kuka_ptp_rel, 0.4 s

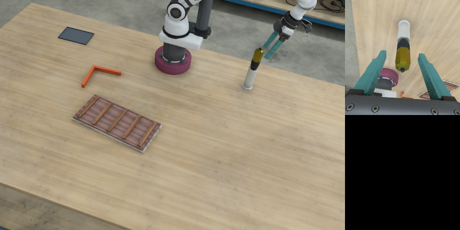R joints -91 34 79 -34 101 139, 10 391 968, 6 -30 -95, 98 19 0, 62. Camera 1196 291 1781, -65 -14 -75, -31 95 9

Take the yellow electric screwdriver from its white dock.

PTP_REL {A1 0.54, A2 -1.28, A3 7.81, A4 3.47, A5 -8.65, A6 3.56}
GRIP(47.5)
